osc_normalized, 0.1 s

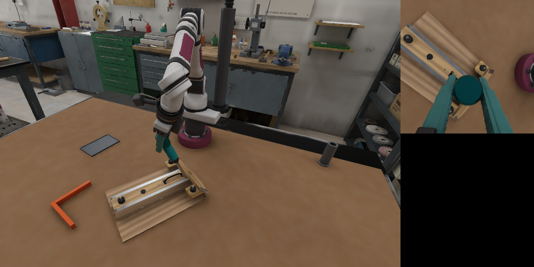R 356 45 222, -23 -34 -91, -96 -4 26, 34. Camera 785 337 599, -78 -30 -55, -39 92 4

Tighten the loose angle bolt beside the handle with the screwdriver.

[0.001, -0.002, -0.003, 0.000, 0.000, 0.000, 0.38]
